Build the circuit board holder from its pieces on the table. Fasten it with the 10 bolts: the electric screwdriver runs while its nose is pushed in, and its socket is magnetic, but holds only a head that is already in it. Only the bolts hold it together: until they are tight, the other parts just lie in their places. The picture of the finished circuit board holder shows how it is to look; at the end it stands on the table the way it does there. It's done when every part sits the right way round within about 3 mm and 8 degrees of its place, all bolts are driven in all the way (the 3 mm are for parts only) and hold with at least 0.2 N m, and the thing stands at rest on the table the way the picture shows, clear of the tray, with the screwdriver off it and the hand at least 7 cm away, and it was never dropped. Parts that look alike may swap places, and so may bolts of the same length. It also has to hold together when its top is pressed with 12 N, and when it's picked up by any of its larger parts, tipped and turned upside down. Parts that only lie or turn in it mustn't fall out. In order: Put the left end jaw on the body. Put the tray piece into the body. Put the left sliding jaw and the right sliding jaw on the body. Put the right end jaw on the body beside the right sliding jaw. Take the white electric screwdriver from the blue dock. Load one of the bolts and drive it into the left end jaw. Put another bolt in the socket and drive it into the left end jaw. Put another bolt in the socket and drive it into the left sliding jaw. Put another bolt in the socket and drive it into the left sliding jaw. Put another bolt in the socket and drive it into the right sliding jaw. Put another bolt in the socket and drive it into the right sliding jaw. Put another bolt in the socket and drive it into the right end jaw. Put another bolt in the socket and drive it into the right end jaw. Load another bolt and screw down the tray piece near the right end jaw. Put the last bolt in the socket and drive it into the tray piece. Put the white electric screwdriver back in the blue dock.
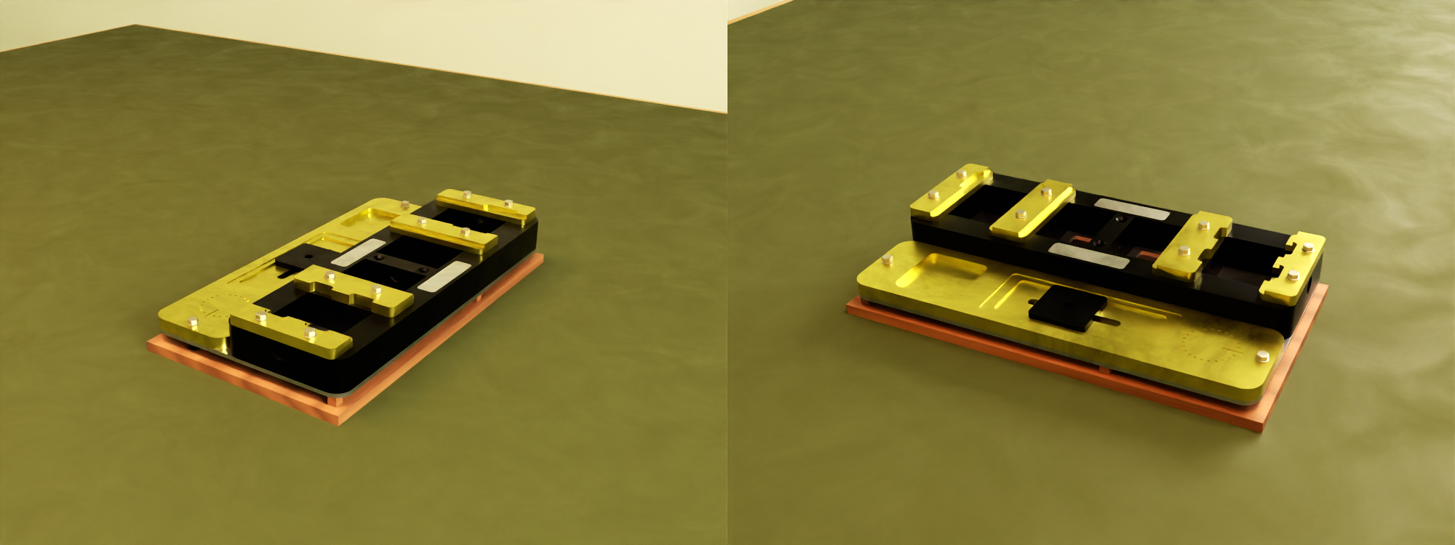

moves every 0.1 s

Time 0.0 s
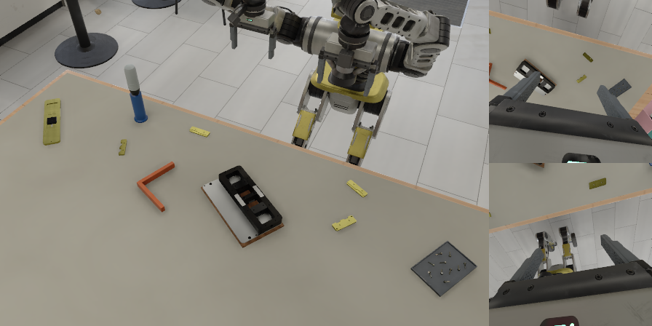C547 R507687535500600500410500543110e475666590 L564673475500600500591500458110e621651503

hold
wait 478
R499505499e500500503 L502505500
R497512498500500500494e500499507 L505511500500500500496
R495522497e498501510 L510519500
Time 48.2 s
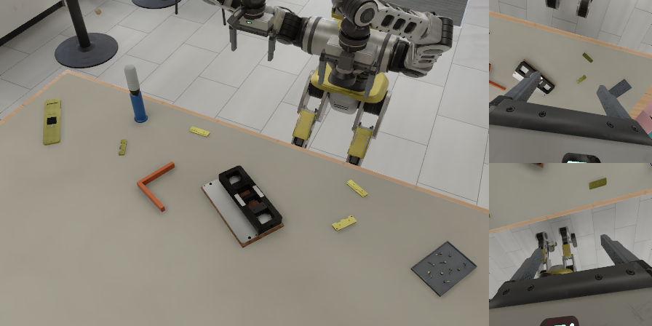C547 R506690534500600500410500543106e475665592 L565675475500600500591500458106e623652502

R493532495500500500492e495506509 L514528500500500500496
R491543493 L518537499
R489550492500500500494 L521544498500500500496
R487553492e490520503 L522547499
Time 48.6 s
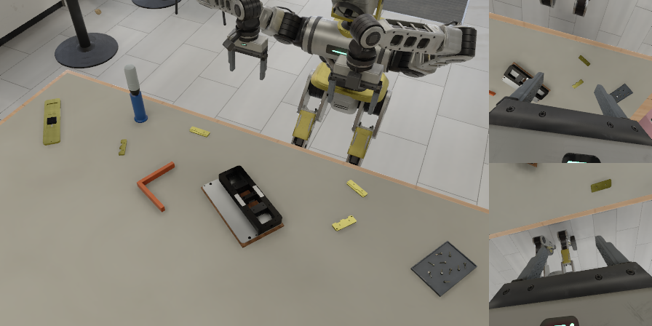C547 R502708532500600500410500543092e471671594 L572691474500600500591500458098e638656496

R487553492500500500496 L522546500501500500496
R489548493 L521545500e529515492
R491541493 L521545499500500500496
R493530495 L522545500
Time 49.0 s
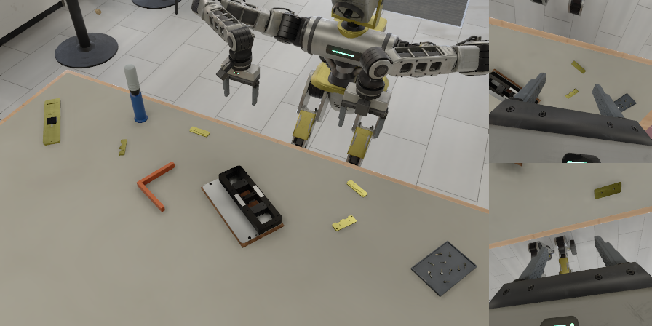C547 R497729528500600500410500543088e468679594 L582711474500600500591500458090e651663492

R495520497 L523546500500500500497
R498511498 L521542499e521516496
R500503499499500500503 L517535499
L512525499
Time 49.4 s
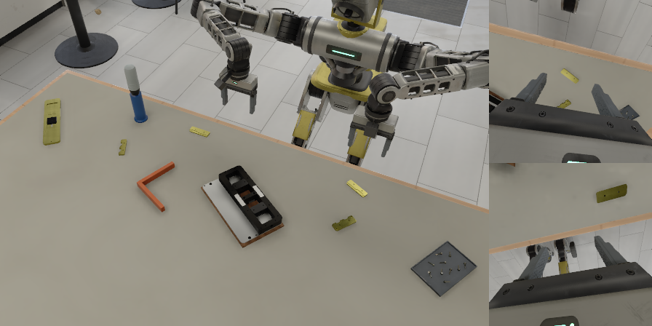C547 R496735527500600500410500543091e467682593 L591730474500600500591500458087e661670490

R500499500500500500496 L508517500
L504509500
L502503500500500500503
hold
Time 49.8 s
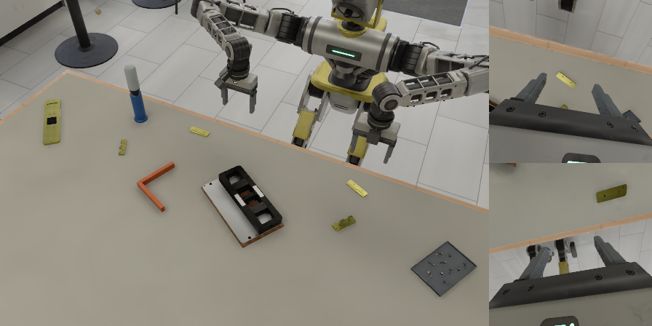C547 R496734527500600500410500543087e467682593 L593734474500600500591500458090e663673489

L500500500500500500496
hold
hold
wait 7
R500498500e501496501 L500497500
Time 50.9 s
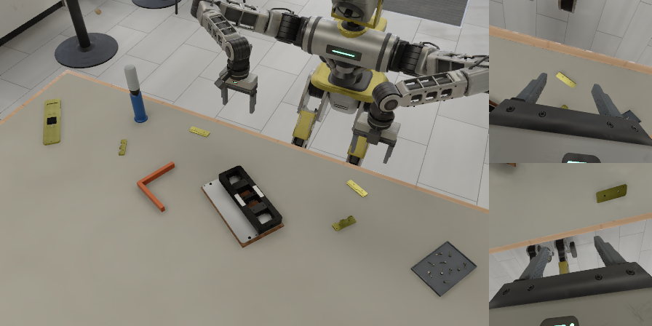C547 R496734527500600500410500543087e467681593 L593734474500600500591500458086e663673489

R500493500e501490501 L500492500e499491501
R500486500e500485500 L500486500e499483500
R500480500e500480500 L500480500e499478500
R500476501e500475500 L500476500e500475500
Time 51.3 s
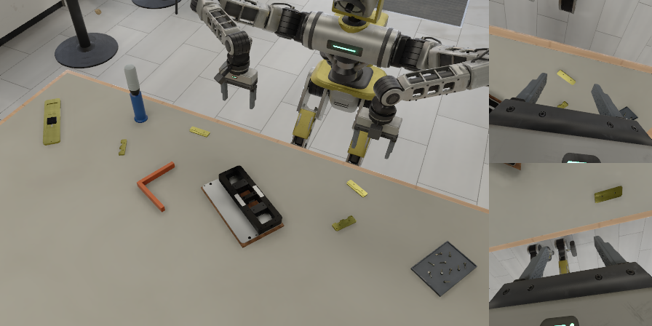C547 R496728527500600500410500543087e467675593 L593728474500600500591500458086e663666490

R500472501e500471500 L500472500e500471499
R500468500e499468500 L500468500e500468499
R500467500e498466499 L500467500e500466497
R500467500e497465499 L500467500e500464496
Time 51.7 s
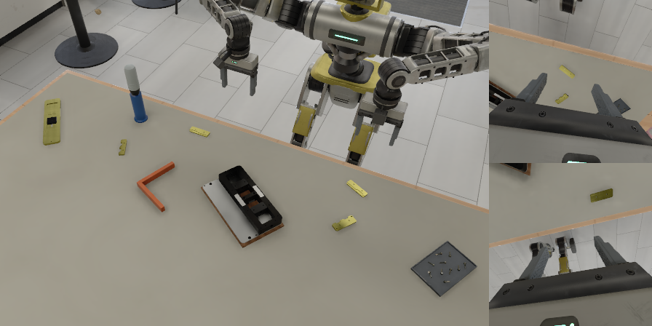C547 R496715527500600500410500543087e468662594 L593715474500600500591500458086e663654491

R500468500e495466498 L500469500e501464494
R500471500e494468498 L500471500e501466492
R500476500e492471497 L500475500e502470490
R500481500e492476497 L500480500e502474489
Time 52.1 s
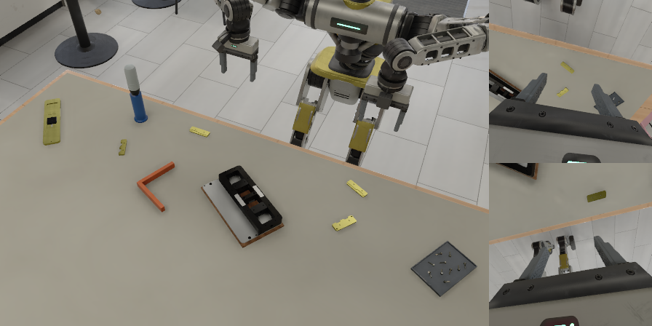C547 R496702527500600500410500543087e469649594 L593702474500600500591500458086e662641492

R500487500e491482497 L500487500e502480489
R500493500e492489498 L500493500e502487490
Le502494492
Re496499499
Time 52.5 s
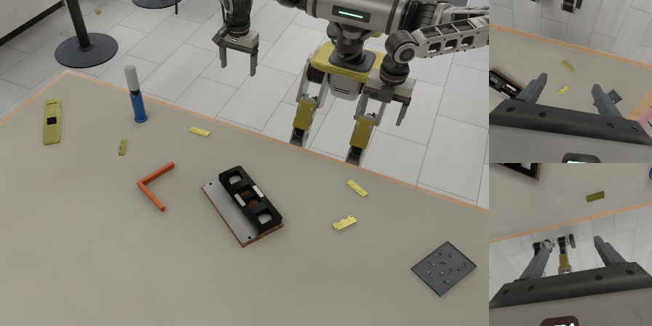C547 R496698527500600500410500543087e468644594 L593698474500600500591500458086e663636490

hold
hold
L500499500
hold
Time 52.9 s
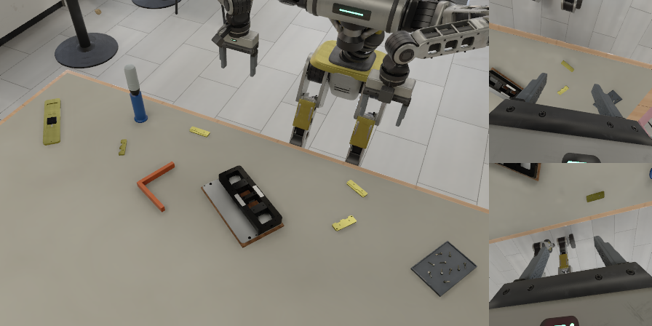C547 R496698527500600500410500543087e467645594 L593698474500600500591500458086e663636490

hold
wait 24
B500500499
R498500502 L498500500 B500500493
R496500506500501500500 L494500500500502500500 B500500484
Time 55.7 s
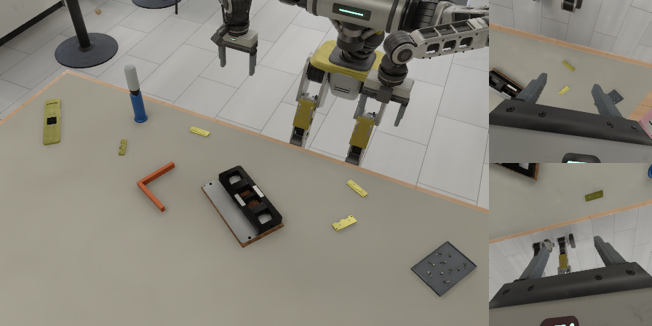C547 R495698529500600500410500544087e467645595 L591698474500600500590500456086e662636489

R494500510500503500500 L488500501500503500500 B500500474
R493500513500504500500 L485500501500503500500 B500500465
R493500514500504500500 L484500502500504500500 B500500457
R494500514500504500500 L485500503500504500500 B500500450
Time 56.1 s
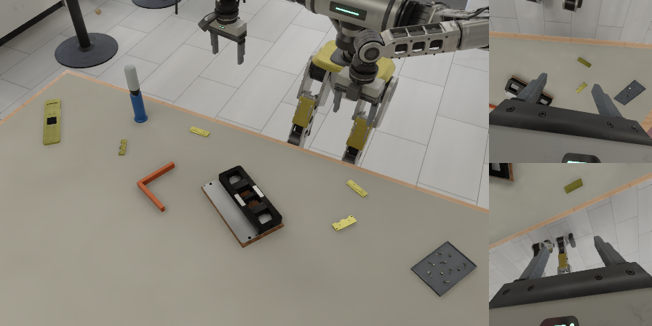C547 R487698547500600500419500559087e468647614 L571698476500600500581500441086e646635481

R495500513500504500500 L486500503500504500500 B500500443
R496500513500503500500 L487500504500503500500 B500500436
R497500512500503500500 L488500504500503500500 B500500430
R498500511500503500500 L490499504500503500500 B500500426
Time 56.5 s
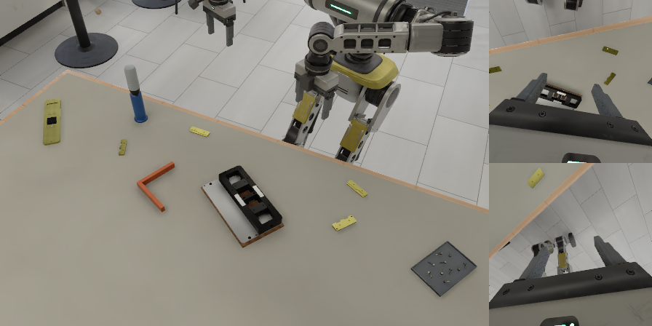C547 R480698575500600499437500577087e477651643 L544698485500600500564500423086e618635474

R499500509500502500500 L492499504500502500500 B500500424
R500500507500502500500 L495500503500502500500 B500500422
R500500505 L496501503 B500500420
R500500503 L497500502 B500500420
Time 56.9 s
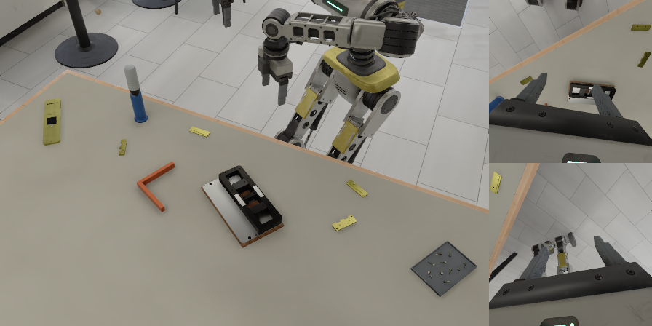C547 R481698606500600499459500591087e495653672 L519698502501600500541500409086e588635472

B500500421
R500500499 L501500499 B500500424
R500500497 L502500498 B500500428
R499500495501499500500 L503500496500499501500 B500500432
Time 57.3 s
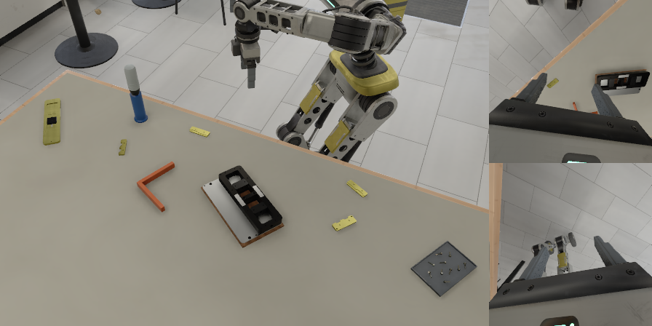C547 R488698630500600500481500598087e518652693 L502698521500600500519500402086e561635477

R497499494501498500500 L504500494500498500500 B500500437
R496499492500498500500 L505500492500498500500 B500500444
R496500490500498500500 L506500491500498500500 B500500452
R495500489500497500500 L507500489500497500500e510498493 B500500459
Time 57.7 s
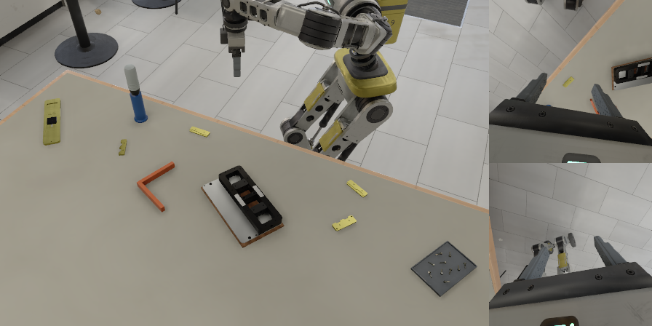C547 R494698643500600500494500600087e534650702 L494698533500600500506500400086e545636481

R494500488500496500500 L506500488500496500500 B500500467
R493500488500496500500 L506500488500496500500 B500500476
R492500487500496500500e489490490 L507500486500496500500 B500500486
R491500486500496500500 L508500485500496500500 B501500494
